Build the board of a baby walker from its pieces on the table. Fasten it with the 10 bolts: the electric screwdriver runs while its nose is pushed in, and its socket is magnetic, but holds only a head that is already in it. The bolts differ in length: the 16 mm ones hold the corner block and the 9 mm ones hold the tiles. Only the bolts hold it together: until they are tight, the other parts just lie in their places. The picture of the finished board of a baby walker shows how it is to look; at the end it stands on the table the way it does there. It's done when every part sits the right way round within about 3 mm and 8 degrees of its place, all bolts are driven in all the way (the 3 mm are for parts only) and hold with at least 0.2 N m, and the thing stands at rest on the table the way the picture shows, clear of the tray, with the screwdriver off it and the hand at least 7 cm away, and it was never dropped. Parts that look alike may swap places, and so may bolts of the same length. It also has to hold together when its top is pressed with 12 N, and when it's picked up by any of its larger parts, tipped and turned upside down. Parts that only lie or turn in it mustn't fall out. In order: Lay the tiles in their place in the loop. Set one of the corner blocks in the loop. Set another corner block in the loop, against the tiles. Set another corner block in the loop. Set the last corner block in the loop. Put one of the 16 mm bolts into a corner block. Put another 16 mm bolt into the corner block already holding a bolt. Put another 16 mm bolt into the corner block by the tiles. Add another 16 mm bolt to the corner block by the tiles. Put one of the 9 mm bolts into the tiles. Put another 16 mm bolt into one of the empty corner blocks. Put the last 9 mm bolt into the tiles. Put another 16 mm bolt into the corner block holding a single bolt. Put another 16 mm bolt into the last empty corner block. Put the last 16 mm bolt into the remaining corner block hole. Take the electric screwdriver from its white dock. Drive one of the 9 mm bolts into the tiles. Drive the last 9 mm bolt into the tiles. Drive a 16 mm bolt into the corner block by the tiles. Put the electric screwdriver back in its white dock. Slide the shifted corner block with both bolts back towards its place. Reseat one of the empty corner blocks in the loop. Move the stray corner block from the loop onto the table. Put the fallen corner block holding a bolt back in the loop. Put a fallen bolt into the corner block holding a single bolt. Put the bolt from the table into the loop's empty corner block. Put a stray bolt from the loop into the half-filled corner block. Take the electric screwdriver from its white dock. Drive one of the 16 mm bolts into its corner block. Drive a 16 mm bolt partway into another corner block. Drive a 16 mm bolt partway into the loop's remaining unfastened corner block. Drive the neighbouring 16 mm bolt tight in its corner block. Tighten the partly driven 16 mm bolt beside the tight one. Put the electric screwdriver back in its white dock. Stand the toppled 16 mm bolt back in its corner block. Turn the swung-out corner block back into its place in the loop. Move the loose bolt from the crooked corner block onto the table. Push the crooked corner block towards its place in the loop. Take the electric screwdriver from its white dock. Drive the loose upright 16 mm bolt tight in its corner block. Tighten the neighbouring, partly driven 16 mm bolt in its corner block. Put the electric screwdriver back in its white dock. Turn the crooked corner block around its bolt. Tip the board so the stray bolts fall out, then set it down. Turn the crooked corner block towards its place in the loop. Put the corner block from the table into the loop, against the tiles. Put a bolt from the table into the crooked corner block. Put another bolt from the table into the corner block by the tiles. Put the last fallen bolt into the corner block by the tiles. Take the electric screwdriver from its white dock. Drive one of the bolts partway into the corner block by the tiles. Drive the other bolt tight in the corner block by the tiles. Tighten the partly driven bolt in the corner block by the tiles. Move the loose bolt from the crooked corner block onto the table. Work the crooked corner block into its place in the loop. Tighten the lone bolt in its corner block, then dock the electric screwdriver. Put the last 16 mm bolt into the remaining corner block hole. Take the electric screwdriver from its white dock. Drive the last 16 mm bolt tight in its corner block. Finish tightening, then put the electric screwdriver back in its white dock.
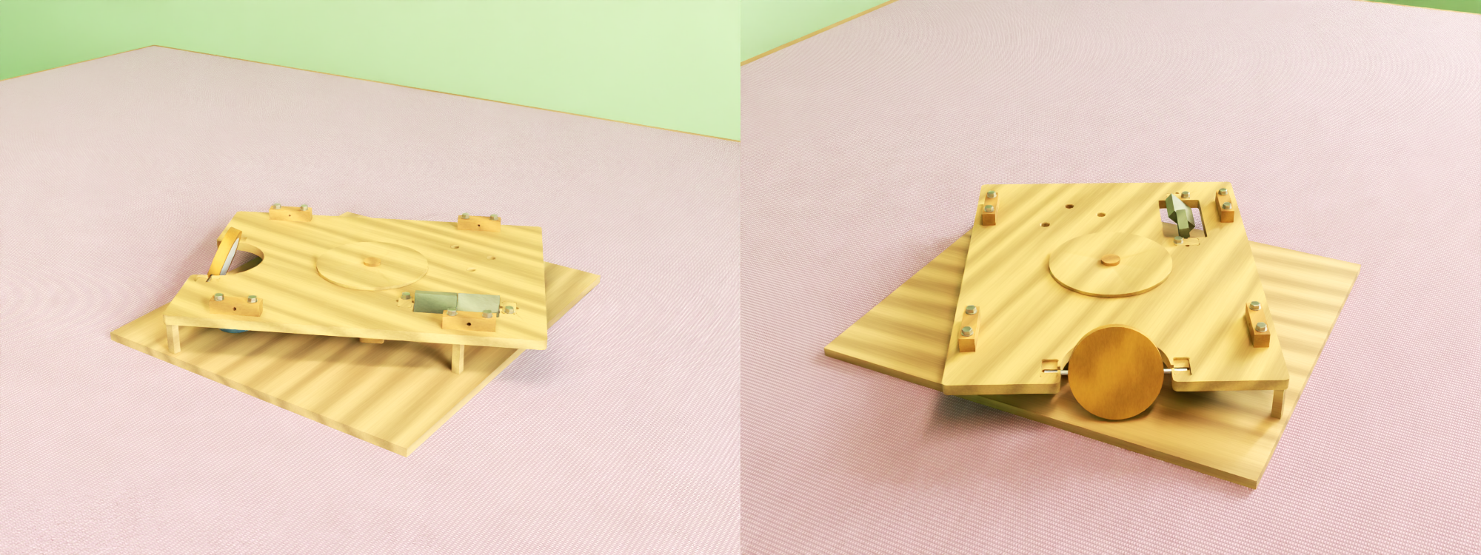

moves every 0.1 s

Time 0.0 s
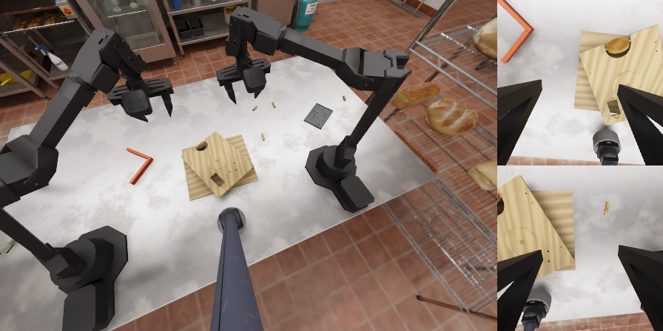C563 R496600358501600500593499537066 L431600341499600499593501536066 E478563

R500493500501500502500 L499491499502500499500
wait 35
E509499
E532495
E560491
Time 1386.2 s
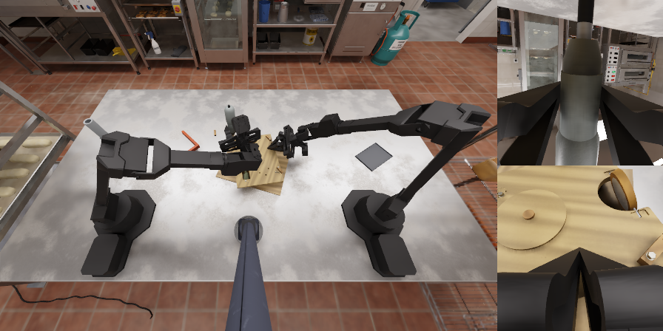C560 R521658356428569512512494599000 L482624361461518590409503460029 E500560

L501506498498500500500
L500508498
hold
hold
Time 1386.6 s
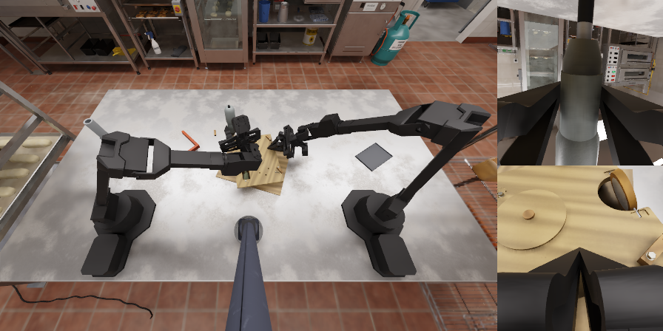C560 R521658356428569512512494599000 L482624361461518590409503460029 E500560

hold
hold
hold
hold
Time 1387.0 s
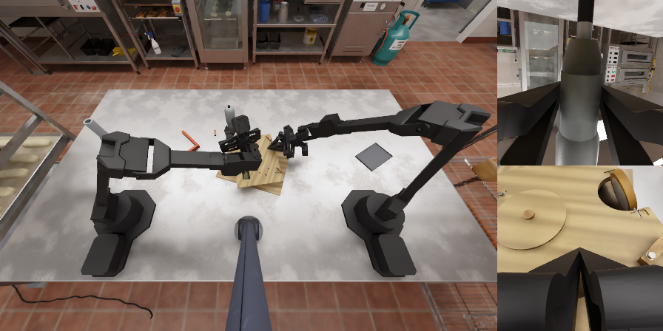C560 R521658356428569512512494599000 L482624361461518590409503460029 E500560

hold
hold
hold
hold
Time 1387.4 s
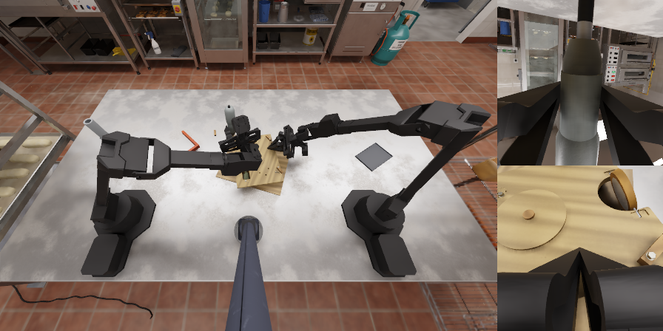C560 R521658356428569512512494599000 L482624361461518590409503460029 E500560

hold
hold
L500506498
L500493499500500498500
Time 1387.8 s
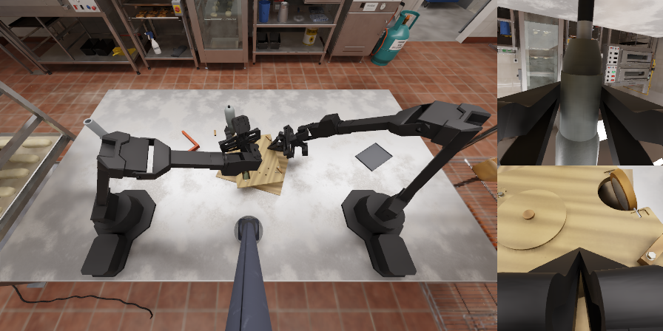C560 R521658356428569512512494599000 L482624361461518590409503460029 E500560

L500476500502500495500
L500468501504500494500
L500465501
L500463501505500494500
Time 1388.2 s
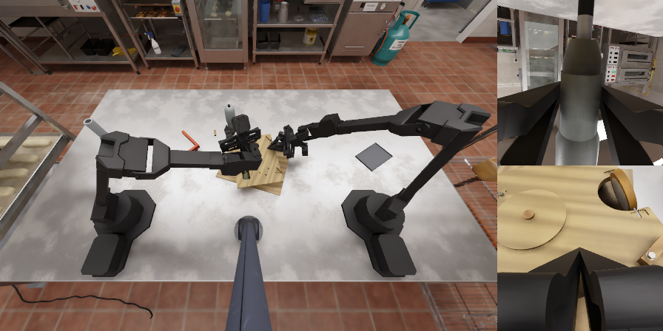C560 R521658356428569512512494599000 L482623361461518590409503460029 E500560

L500460501
L499460501
L499461500
L498462500503500494500
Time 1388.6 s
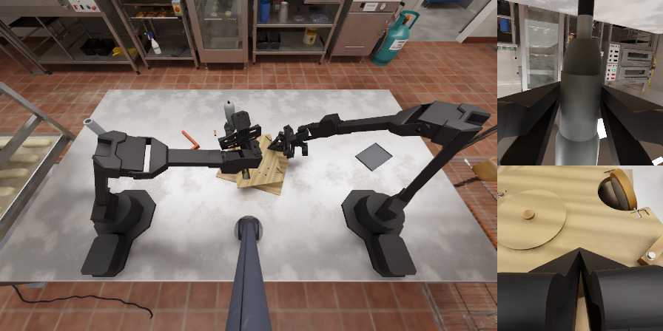C560 R521658356428569512512494599000 L482619361461517590409503460029 E500560

L498463500502500494500
L498463500
L498462500
L498465500
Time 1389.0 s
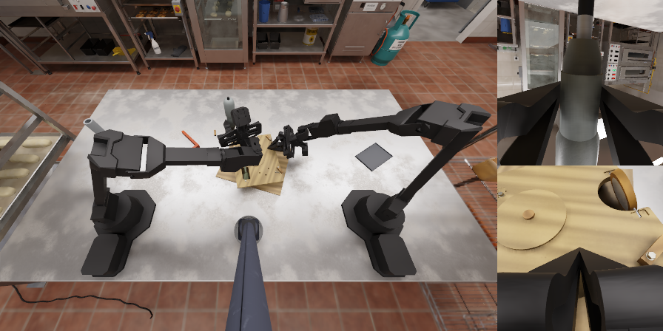C560 R521658356428569512512494599000 L482616361461517590408503460029 E500560

L497468500
L497471500
hold
hold
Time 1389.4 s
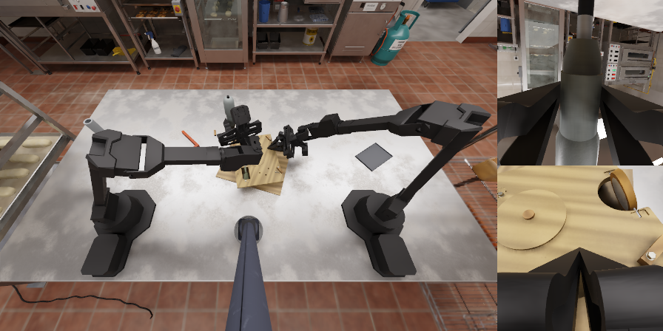C560 R521658356428569512512494599000 L482615361461518590408503460029 E500560

hold
hold
hold
hold
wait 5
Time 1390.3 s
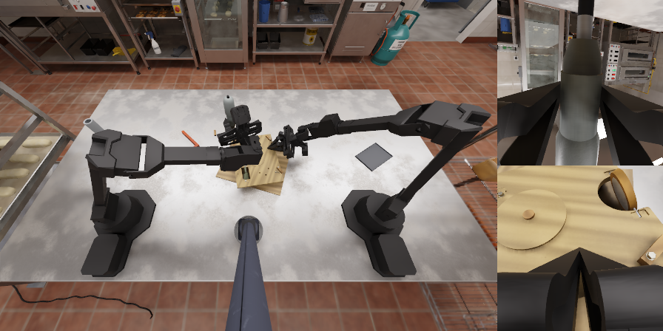C560 R521658356428569512512494599000 L482615361461518590408503460029 E500560

hold
hold
hold
hold
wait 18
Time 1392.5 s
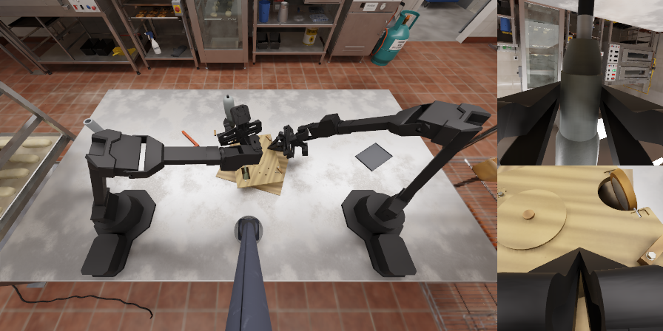C560 R521658356428569512512494599000 L482614361461518590409504460029 E500560

hold
hold
hold
hold
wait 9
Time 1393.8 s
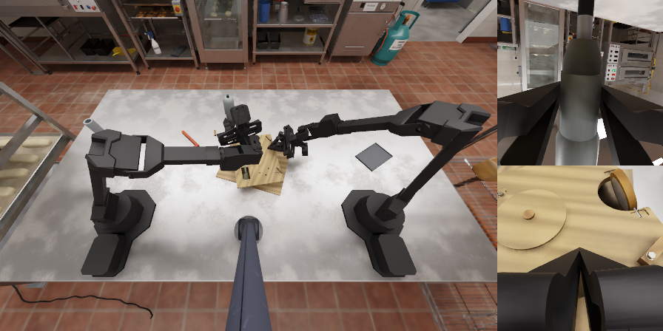C560 R521658356428569512512494599000 L482614361461518590409504460029 E500560

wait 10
L497475501
L497474504503502496500
L497473508503504496500
L496471513503506496500
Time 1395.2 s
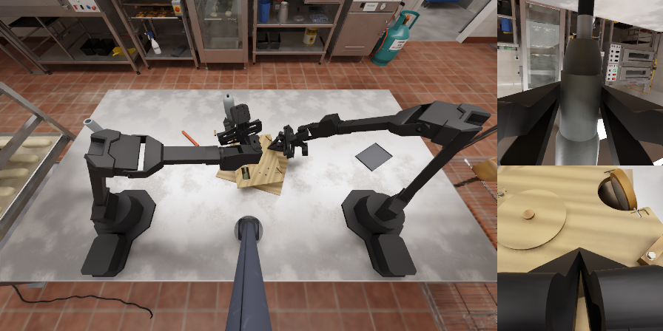C560 R521658356428569512512494599000 L482614362462518591408504461029 E500560

L494472516503506497500
L494477515503506497500
L495484512
L497494508503503498500
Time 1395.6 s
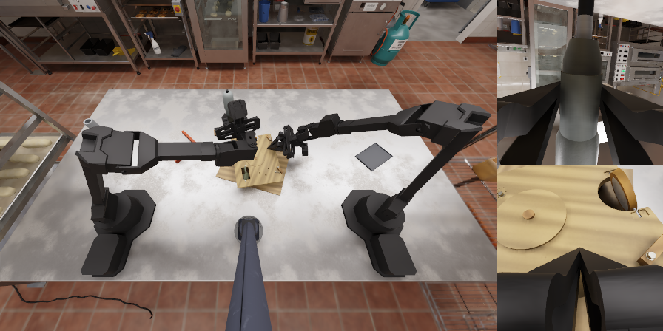C560 R521658356428569512512494599000 L481613366467518593406502466029 E500560

L499498504503502498500
L500496502
L500493502502501499500
hold
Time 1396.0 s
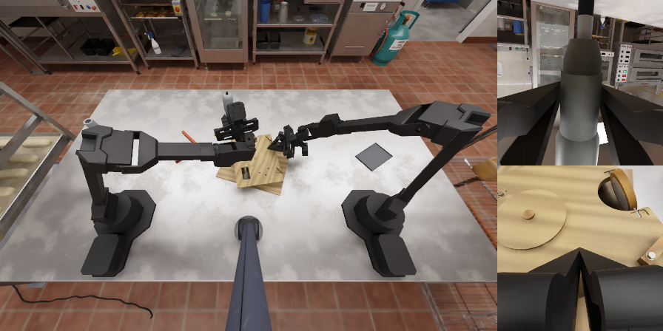C560 R521658356428569512512494599000 L481616366469517593405503468029 E500560

hold
hold
hold
hold
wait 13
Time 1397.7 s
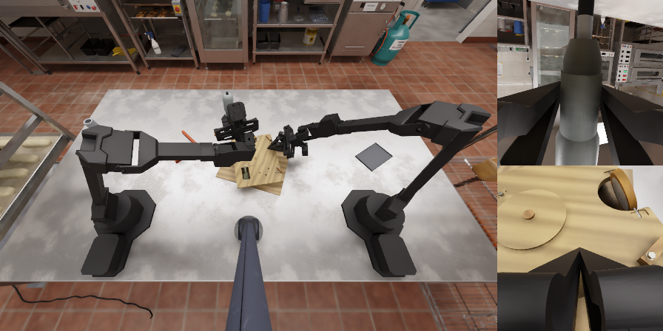C560 R521658356428569512512494599000 L481616367469517593405503468029 E500560

hold
hold
hold
hold
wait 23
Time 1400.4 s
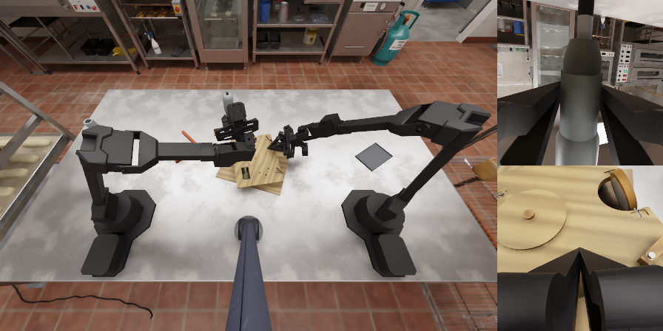C560 R521658356428569512512494599000 L481616367469517593405503468029 E500560

hold
hold
hold
hold
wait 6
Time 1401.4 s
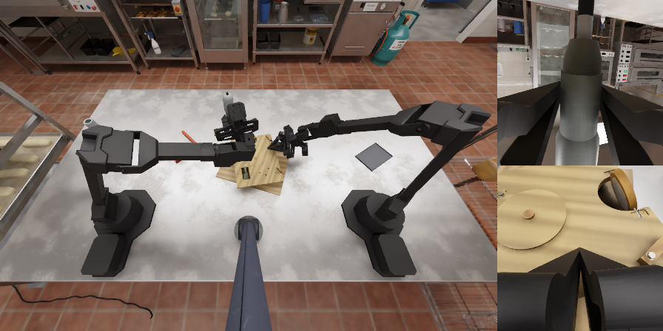C560 R521658356428569512512494599000 L481616367469517593405503468029 E500560

hold
hold
hold
hold
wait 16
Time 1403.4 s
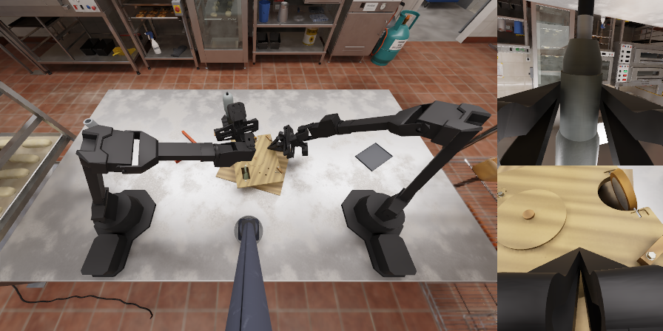C560 R521658356428569512512494599000 L481616367469517593405502468029 E500560

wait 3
L501488501503502499500
L503483500503509499500
L506478499503516500500
L509474497503521500500
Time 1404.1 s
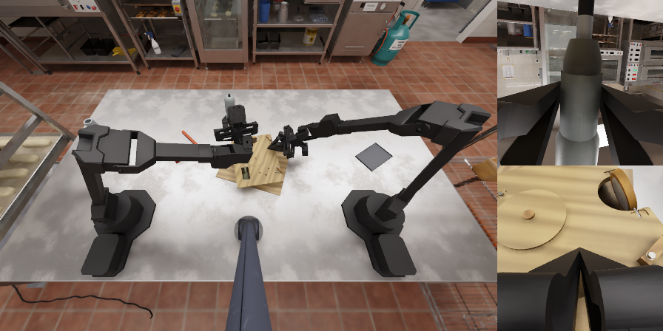C560 R521658356428569512512494599000 L482618367477517596403499477029 E500560

L510471496504523499500
L509475496503522500500
L508479497503520500500
L506479498503516500500
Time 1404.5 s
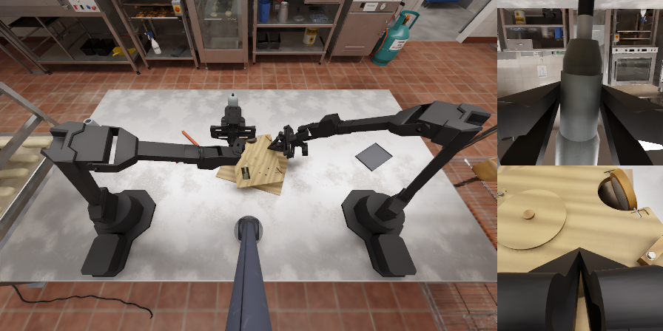C560 R521658356428569512512494599000 L485617366499517599400495499029 E500560

L504479499503513499500
L502478500503510498500
L501479501503507498500
L501485502503504498500
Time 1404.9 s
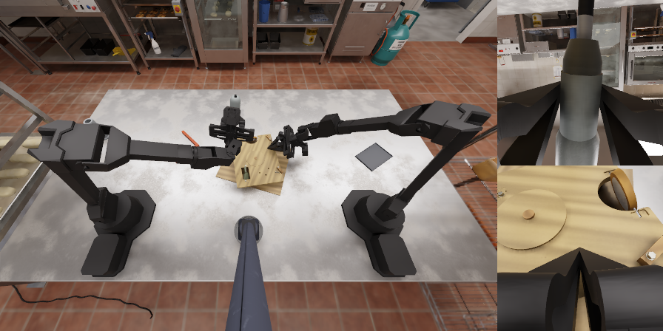C560 R521658356428569512512494599000 L487617365508517598401492510029 E500560

L501490503502502499500
L501491502
L501492502
L501493502
L501494501
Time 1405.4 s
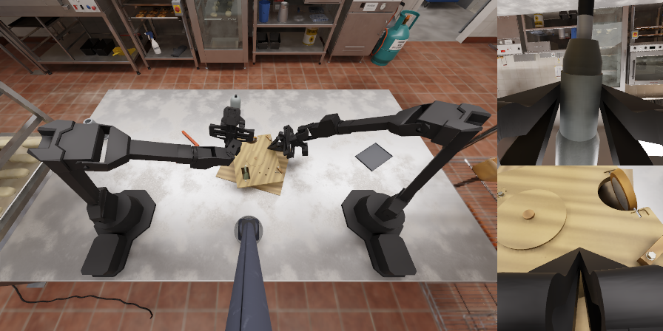C560 R521658356428569512512494599000 L487618365509517598401492510029 E500560

L501495501
L500495501
L501495501
L501495501
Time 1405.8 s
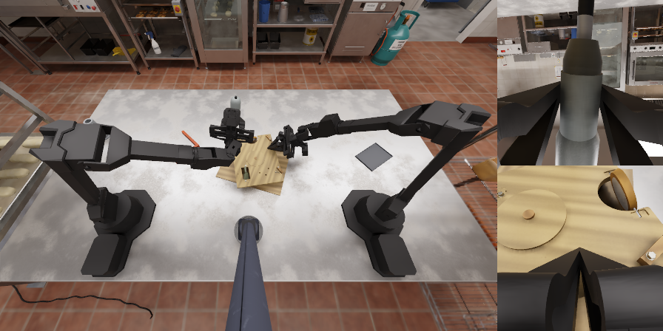C560 R521658356428569512512494599000 L487619365509517598401492510029 E500560

hold
hold
hold
hold
hold
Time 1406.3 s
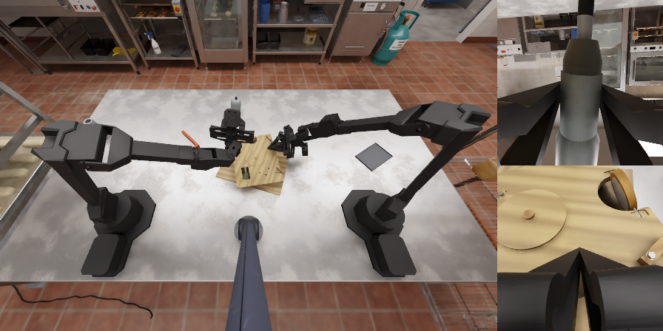C560 R521658356428569512512494599000 L487620365509517598401492511029 E500560

hold
hold
hold
hold
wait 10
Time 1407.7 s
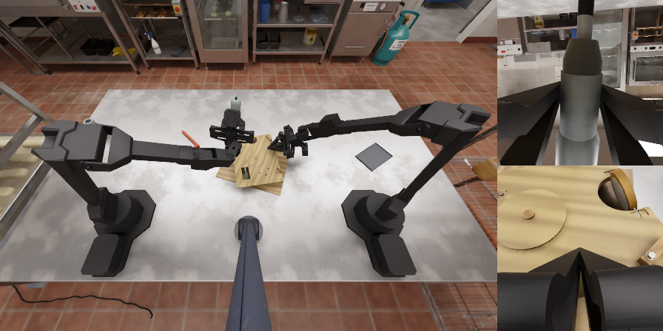C560 R521658356428569512512494599000 L487620365509517598401491511029 E500560

hold
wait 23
L501491501
hold
L501493500
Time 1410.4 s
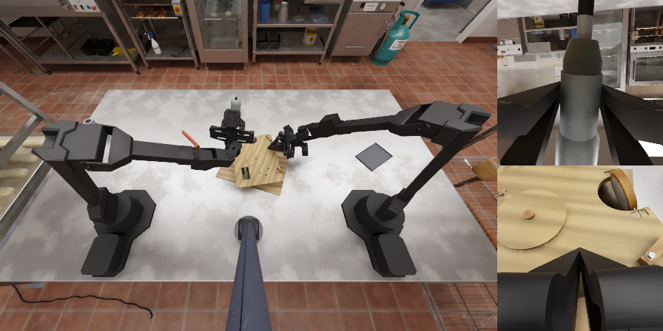C560 R521658356428569512512494599000 L487620365509517598401492511029 E500560

L500493500
L500494500
L500494501
L501494501
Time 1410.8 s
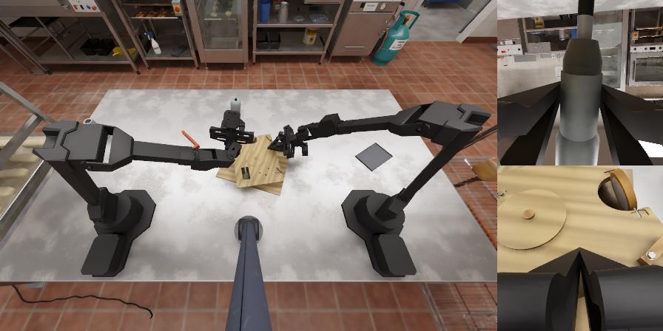C560 R521658356428569512512494599000 L487621365509517598401492511029 E500560

hold
hold
hold
hold
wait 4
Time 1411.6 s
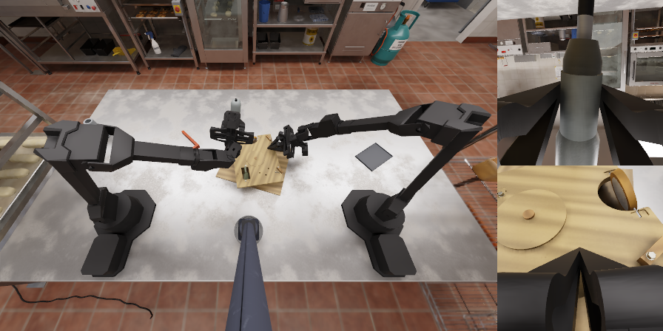C560 R521658356428569512512494599000 L487621365509517598401492511029 E500560

hold
hold
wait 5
L501491501
L501492501
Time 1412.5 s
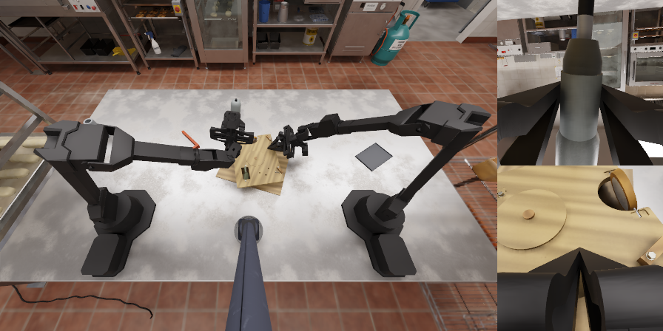C560 R521658356428569512512494599000 L487621365509517598401492511029 E500560

hold
hold
L500492501
L500493501
hold
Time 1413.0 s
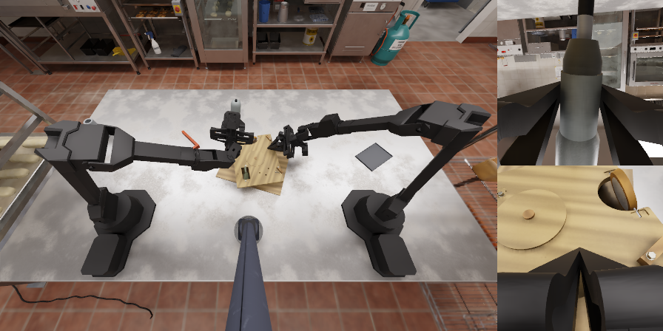C560 R521658356428569512512494599000 L487622365509517598401492511029 E500560

L501493501
L501493501
L501493501
L501493501
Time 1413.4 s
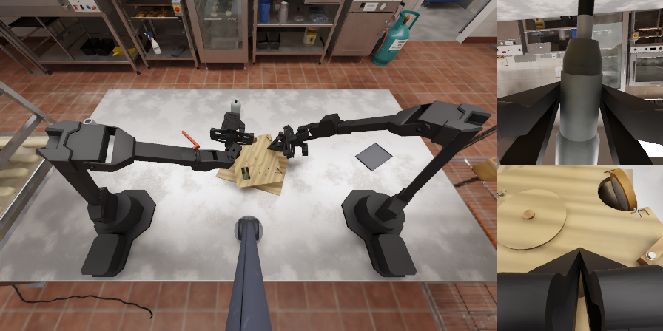C560 R521658356428569512512494599000 L487622365509517598401492511029 E500560

hold
hold
hold
L500491501
